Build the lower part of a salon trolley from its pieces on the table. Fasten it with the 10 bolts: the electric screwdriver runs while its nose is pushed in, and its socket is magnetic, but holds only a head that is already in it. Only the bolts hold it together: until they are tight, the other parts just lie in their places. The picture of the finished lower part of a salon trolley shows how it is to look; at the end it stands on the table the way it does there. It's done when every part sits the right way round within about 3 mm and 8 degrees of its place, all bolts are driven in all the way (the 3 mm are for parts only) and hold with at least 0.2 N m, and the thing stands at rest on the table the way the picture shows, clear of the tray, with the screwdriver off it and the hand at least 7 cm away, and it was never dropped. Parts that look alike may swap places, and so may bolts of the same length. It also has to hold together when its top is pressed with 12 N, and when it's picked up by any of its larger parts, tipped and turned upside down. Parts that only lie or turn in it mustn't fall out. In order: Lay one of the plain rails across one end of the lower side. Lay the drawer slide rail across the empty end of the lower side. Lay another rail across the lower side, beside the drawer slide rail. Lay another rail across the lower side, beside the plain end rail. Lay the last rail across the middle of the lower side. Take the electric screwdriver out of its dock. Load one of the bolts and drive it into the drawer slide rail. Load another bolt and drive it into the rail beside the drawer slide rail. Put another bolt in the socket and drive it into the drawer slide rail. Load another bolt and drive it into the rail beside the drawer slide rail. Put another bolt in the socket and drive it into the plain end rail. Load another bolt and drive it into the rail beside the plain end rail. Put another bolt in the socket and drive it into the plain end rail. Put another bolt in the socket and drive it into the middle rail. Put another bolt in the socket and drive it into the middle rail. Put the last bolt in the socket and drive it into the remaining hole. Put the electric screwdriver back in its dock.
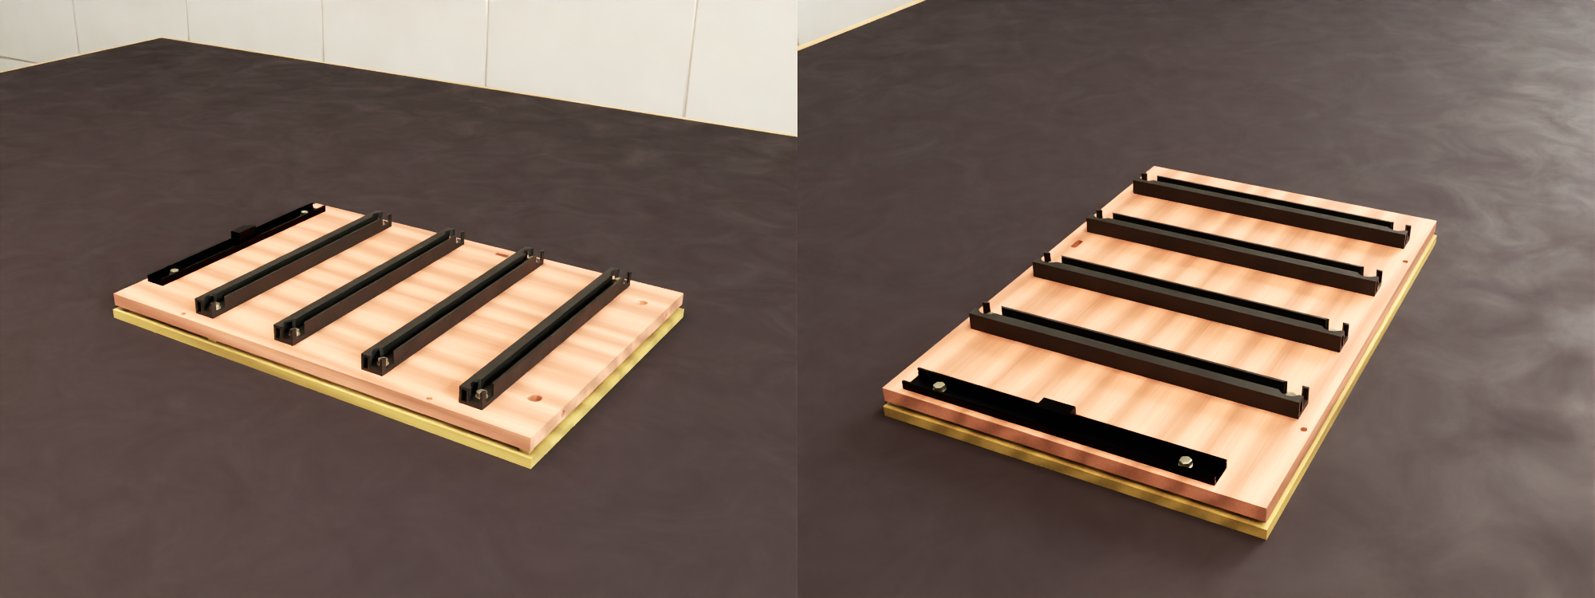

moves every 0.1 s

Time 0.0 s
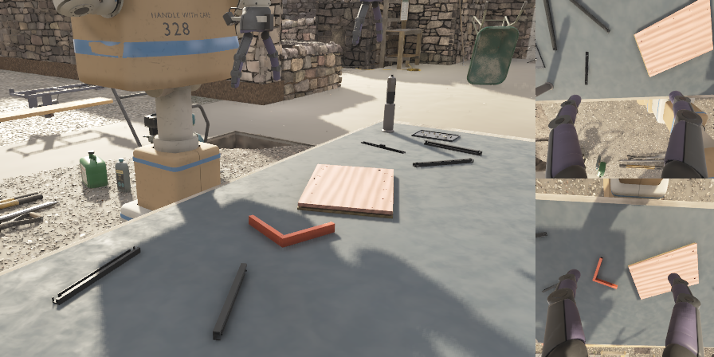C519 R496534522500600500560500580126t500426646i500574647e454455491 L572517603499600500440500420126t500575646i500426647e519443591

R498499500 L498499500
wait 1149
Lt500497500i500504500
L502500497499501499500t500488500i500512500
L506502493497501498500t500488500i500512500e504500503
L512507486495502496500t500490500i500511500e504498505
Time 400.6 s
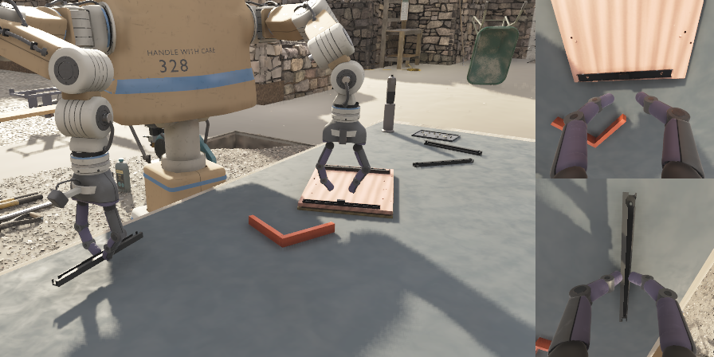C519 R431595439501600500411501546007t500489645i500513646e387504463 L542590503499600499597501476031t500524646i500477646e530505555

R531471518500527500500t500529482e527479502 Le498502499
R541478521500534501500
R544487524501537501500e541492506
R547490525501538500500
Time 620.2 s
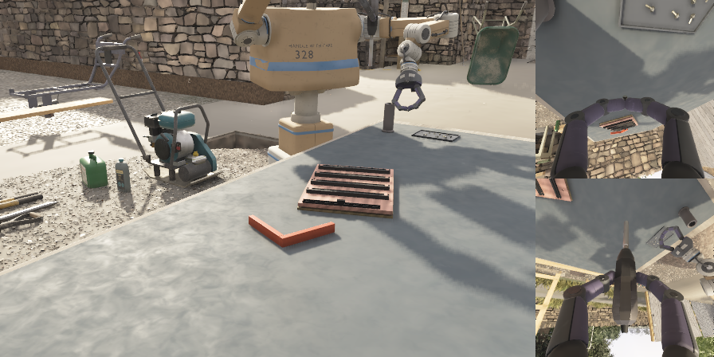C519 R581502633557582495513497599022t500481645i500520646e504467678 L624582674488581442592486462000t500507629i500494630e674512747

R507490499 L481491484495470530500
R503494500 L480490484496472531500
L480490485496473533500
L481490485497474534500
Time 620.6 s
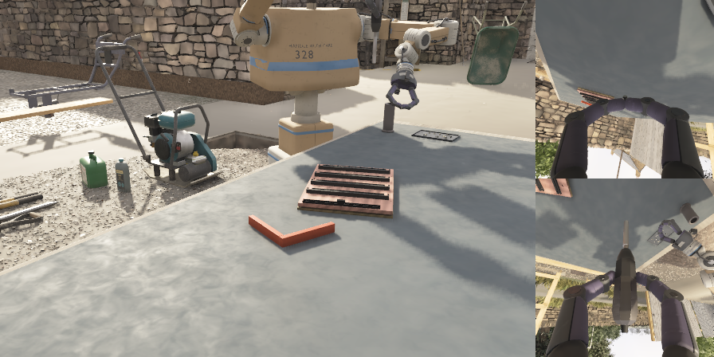C519 R583500632557582495513497599022t500481645i500520646e509467680 L616578667480570431595530502000t500507629i500494630e675518747

L481491484498474535500
L481491484499476536500e498519501
L481490485499477537500
L482489486500479538500
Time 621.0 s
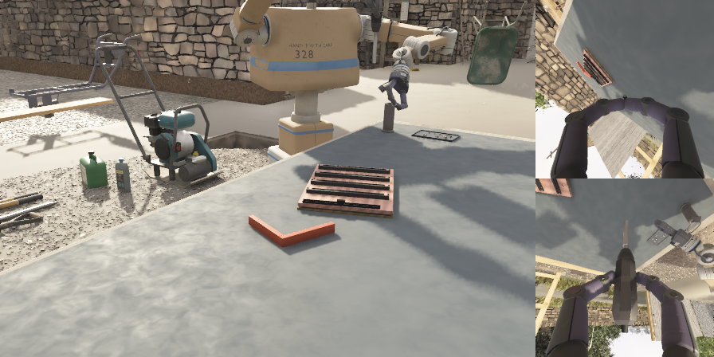C519 R583500632557582495513497599022t500481645i500520646e509467680 L609574659472556422561573531000t500507629i500494630e674526748

L481490485501481539500
L481490484501483539500
L481490483502484539500e491524497
L482491484503486540500
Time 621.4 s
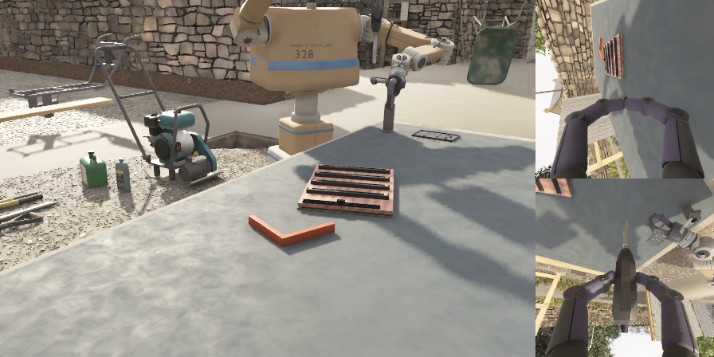C519 R583500632557582495513497599022t500481645i500520646e509467680 L601570652465541416502590543000t500507629i500494630e672536747

L481490485504487540500
L481491485504489540500
L481490484505491542500e484526494
L482491484505492542500
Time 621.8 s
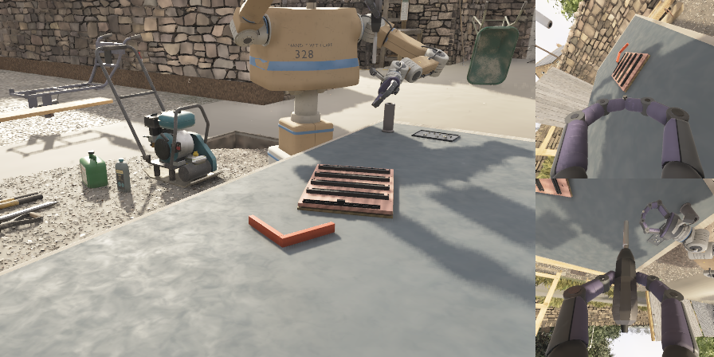C519 R583501632557582495513497599022t500481645i500520646e509467680 L594567645459524412445570545000t500507629i500494630e666547746

L481490484506494542500
L482491484506496541500e478524493
L482492484507497541500
L483493484507498537500
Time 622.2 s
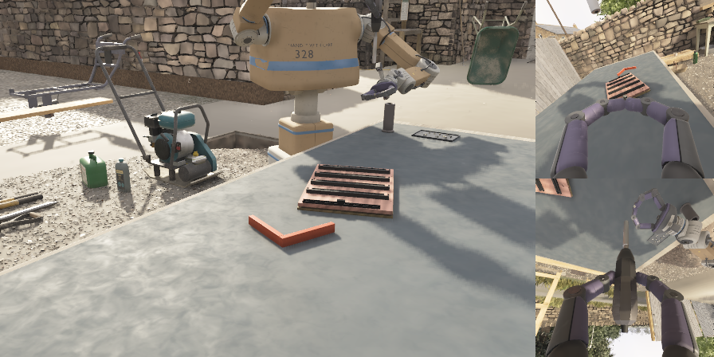C519 R583500632557582495513497599022t500481645i500520646e509467680 L587564637454507411414521546000t500507629i500494630e657557743

L485494485505500530500
L487494487503500518500
L490494487501500508500
L494495491
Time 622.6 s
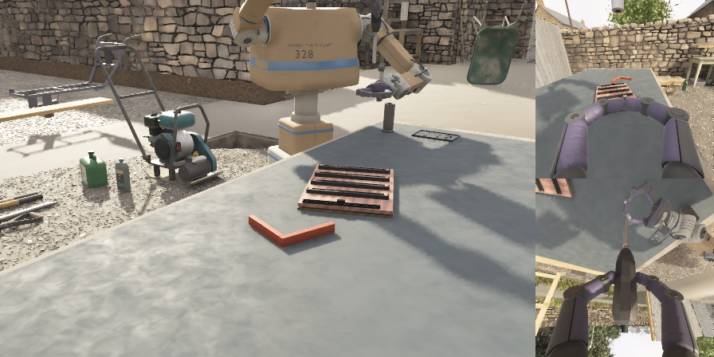C519 R582500632557582495513497599022t500481645i500520646e509467680 L582562631453500412412499547000t500507629i500494630e649562739

hold
hold
L499499502
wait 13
Ri500454469
hold
hold
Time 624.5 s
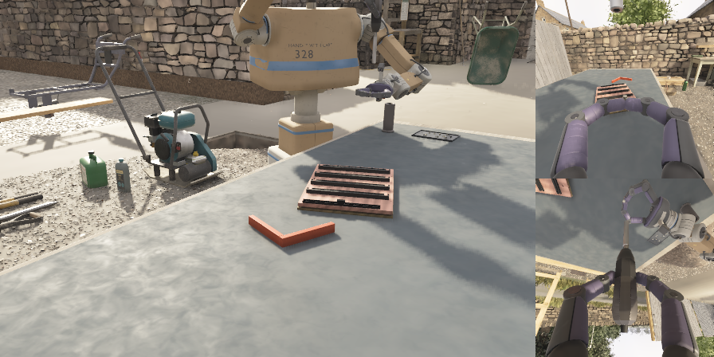C519 R582500632557582495513497599022t500481646i500520645e509467680 L582562631453500411411499547000t500507629i500494630e649562739

hold
hold
hold
hold
hold
hold
hold
hold
hold
hold
hold
hold
hold
hold
Ri500455470
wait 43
R498503502500502500500 L499498501500498500500e500498497
R497513503499506501500 L499498501500494500500
R496524504499511502500 L499499502500491500500
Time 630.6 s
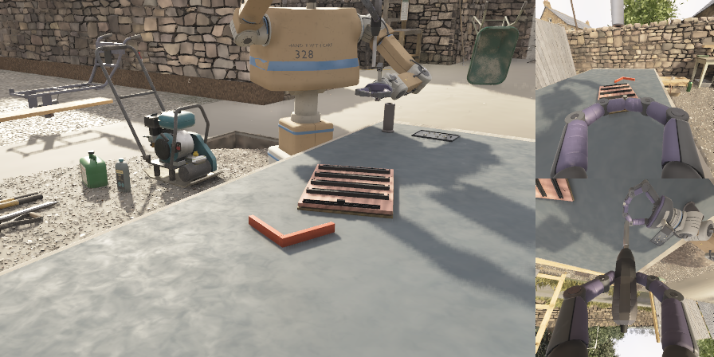C519 R582505632556582491519498598022t500481646i500520645e507467679 L582561631458500409409499542000t500507629i500494630e648562738

R496532504498516502500e474511476 L498499502500489500500
R497533503498515502500 L498498501500489500500
R498528503498509501500 L499498500500489500500
R500519503500504500500 L499498501500491500500
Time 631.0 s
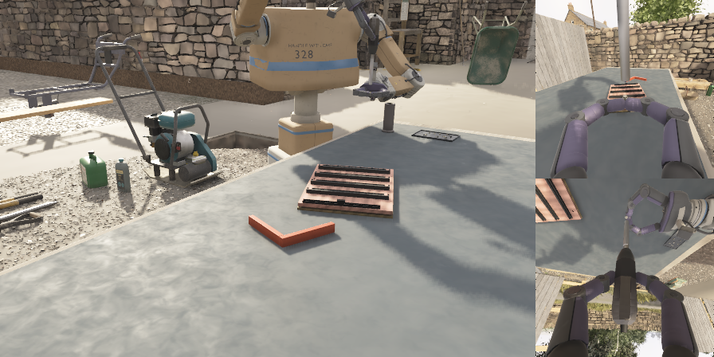C519 R582518633551583479536501593022t500481646i500520645e498473670 L582561631473500404404499527000t500507629i500494630e642567738

R500508502 L499499502500495500500
hold
L500498501
hold
hold
